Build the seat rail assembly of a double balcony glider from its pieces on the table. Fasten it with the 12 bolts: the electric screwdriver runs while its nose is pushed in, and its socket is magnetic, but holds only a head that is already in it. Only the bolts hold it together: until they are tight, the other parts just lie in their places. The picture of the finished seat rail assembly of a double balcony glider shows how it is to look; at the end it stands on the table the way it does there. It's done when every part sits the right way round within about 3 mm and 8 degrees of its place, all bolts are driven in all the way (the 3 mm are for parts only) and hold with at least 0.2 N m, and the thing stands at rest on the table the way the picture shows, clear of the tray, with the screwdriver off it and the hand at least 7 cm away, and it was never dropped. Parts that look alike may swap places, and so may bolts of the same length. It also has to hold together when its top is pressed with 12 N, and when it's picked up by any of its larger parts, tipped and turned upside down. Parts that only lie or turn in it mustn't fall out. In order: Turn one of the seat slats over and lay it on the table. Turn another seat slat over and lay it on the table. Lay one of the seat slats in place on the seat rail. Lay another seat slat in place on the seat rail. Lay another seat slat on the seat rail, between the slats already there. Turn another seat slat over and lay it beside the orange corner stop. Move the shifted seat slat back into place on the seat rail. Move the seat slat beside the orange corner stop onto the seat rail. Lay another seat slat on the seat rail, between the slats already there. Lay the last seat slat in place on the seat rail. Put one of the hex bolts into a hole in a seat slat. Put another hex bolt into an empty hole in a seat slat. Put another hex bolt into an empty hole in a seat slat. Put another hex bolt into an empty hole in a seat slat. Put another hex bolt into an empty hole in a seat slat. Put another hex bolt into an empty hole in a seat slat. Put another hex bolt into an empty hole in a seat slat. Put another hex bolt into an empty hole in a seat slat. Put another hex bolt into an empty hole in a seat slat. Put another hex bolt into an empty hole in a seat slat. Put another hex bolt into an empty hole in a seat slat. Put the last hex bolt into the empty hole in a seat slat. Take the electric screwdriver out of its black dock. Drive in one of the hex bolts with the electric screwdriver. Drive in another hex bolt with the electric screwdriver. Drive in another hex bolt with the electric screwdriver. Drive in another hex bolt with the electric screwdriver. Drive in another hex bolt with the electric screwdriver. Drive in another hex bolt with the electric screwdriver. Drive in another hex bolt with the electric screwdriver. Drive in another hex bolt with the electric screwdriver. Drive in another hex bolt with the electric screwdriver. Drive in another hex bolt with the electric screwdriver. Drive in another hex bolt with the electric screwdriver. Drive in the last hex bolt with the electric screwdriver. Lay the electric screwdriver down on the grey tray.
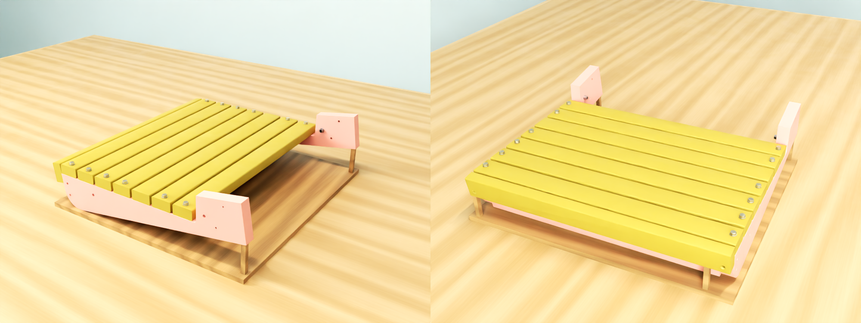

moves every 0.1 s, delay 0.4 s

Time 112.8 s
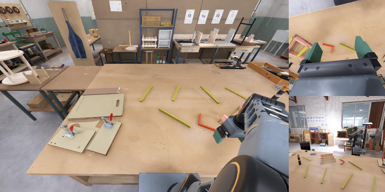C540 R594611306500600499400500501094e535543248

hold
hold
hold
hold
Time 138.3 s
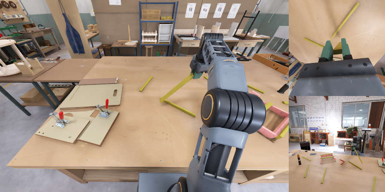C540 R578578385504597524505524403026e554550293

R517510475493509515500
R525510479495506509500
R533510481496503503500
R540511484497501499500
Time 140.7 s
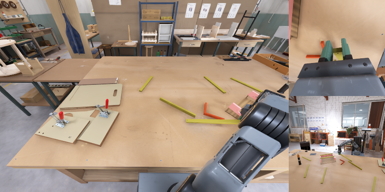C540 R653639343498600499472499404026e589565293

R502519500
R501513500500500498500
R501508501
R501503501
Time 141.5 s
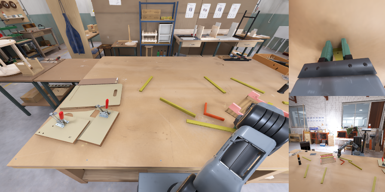C540 R656657342506600498472500404026e593569296

R500501500499500500520
hold
hold
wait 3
R500501501
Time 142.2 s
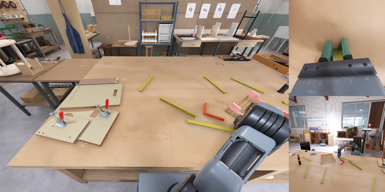C540 R656657342506600497472499404026e593570296

hold
hold
hold
hold
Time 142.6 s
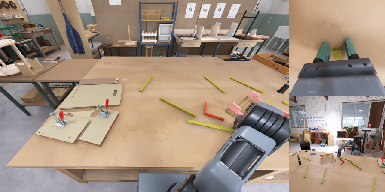C540 R656657342506600497472499404046e593570296

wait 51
R500500501
R500498501
R499494501
R496487503500499499500
R491483507500498498514
R482480512500496496500
R474481516499493494500
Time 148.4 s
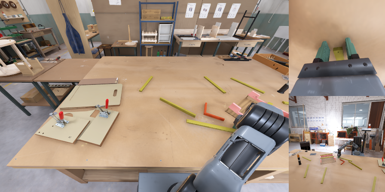C540 R656656342506600497472499404046e593569296

R467483520499491491500
R463486523499489490500
R460488525500487489500
R460489527501487489500
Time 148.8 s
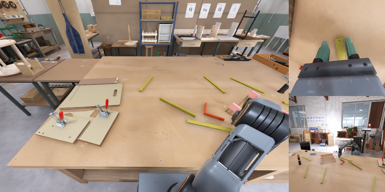C540 R650649346511599497477500403047e588565296

R459490529501487490500
R459492530501487490500
R458492530502487490500
R458492530503486490500
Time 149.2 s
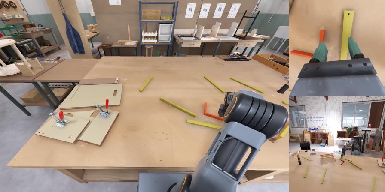C540 R634643357527596500494501400060e576558296

R458493530503486490500
R459494530503486491500
R458494531504486492500
R456494530505485492500
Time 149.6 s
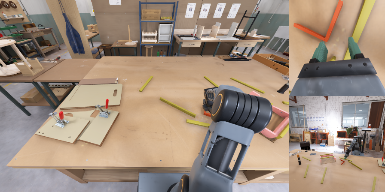C540 R614639371542590511517503402060e562553297

R455496530505485492500
R456496529505485492500
R456497530505485493500
R456497529506485493500
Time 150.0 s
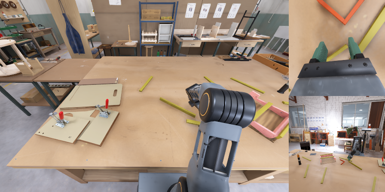C540 R595636385550583526539505408060e554553299

R456497529506485494500
R456496528506485494500
R456496530506484494500
R456496532506484495500
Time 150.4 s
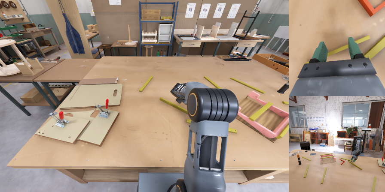C540 R578635396552575541557506418060e549554302

R456497532506484495500
R454498531506484495500
R453499530506483496500
R453500530506483496500
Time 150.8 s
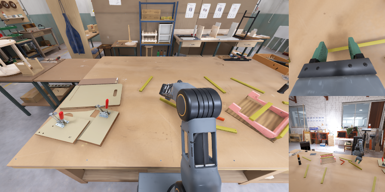C540 R559633409547566559575506434060e542557306

R454500529506484496500
R455500529505484497500
R456501529505483497500
R456502529506483497500
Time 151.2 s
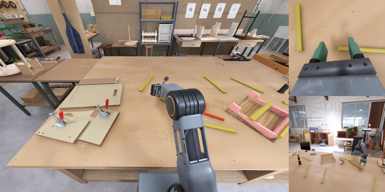C540 R536633424533556576590505457060e534564313

R456502528505484497500
R457502527504486498500
R462503525504489499500
R469503521503492499500
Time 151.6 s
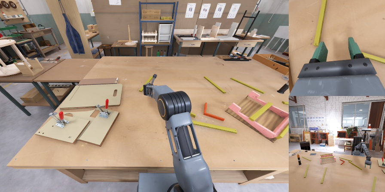C540 R516633437516549586598502481060e529573320

R479502515
R488502509501498500500
R495501504
hold
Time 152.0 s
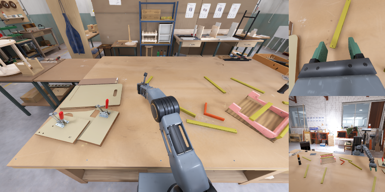C540 R499635447502545590600500497060e523585326

hold
hold
hold
hold
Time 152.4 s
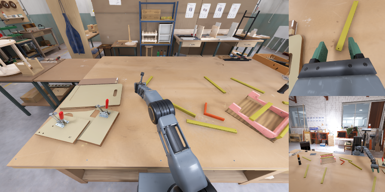C540 R496635450501544590600500499060e522589327

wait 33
R500500500500500500460
R500502501499499500460
R500505503499499500460
R500508505498498500500
R500510506497498500500
R500511507497498500460
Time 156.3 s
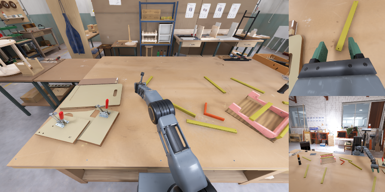C540 R496636450500544590600500500060e522589328

R499511507497497500460
R498511507497497500467
R499511507497497500500
R499511506497497500500
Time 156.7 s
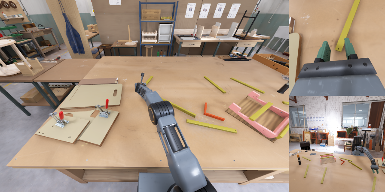C540 R496639452498547588600500502037e522593329

R499511505498497500500
R499511504499498500500
R500510502499499500500
R500508501
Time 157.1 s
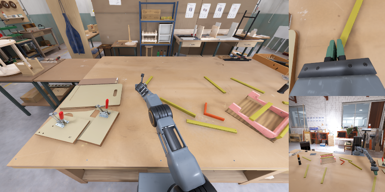C540 R495645455494552585600500507000e523603332

R500506500
hold
hold
R500500500
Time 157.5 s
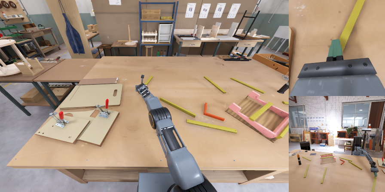C540 R495649456492553584600500509000e523609334

hold
hold
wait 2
R500501500
R500502500
